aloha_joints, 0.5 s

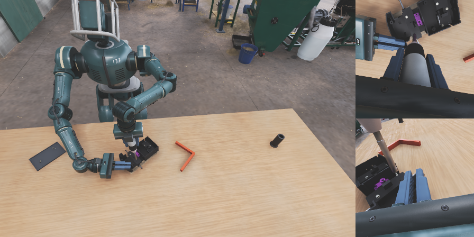R joints 68 4 -80 33 -24 57 -99, 612 95 66, 5 98 -20, 100 -5 0, 7. L joints 100 20 -87 62 -84 100 -138, 572 132 202, 0 0 -100, 1 100 0, 37. Torso joints 284. Base. Camera 1007 230 863, -64 15 -75, 16 99 6
[1.753, 0.352, -1.518, 1.086, -1.475, 1.752, -2.400, 0.33, 1.190, 0.074, -1.402, 0.572, -0.414, 0.992, -1.733, 0.06, 0.284, 0.000, 0.000, 0.000]

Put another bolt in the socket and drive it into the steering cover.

[1.737, 0.358, -1.519, 1.095, -1.475, 1.739, -2.406, 0.00, 1.190, 0.071, -1.404, 0.567, -0.416, 0.993, -1.732, 0.08, 0.284, 0.000, 0.000, 0.000]
